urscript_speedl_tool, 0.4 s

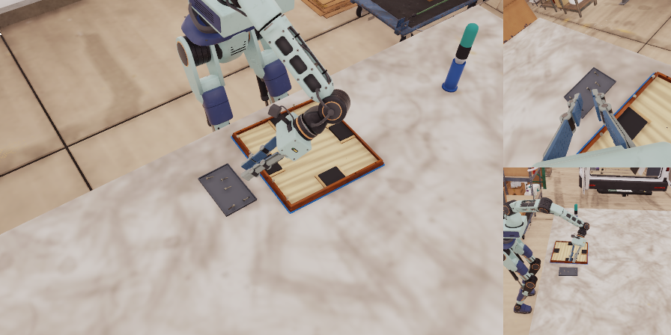R -17 1016 820, -70 71 -8, -1 9 100, 24. Base. Camera 1099, -1 78 63, 100 1 0

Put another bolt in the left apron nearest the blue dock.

speedl(in_tool([0.010, -0.098, 0.115, 0.90, 0.21, -0.72]), a=5)
rq_move(210)
set_base([0.000, 0.000, 0.000])
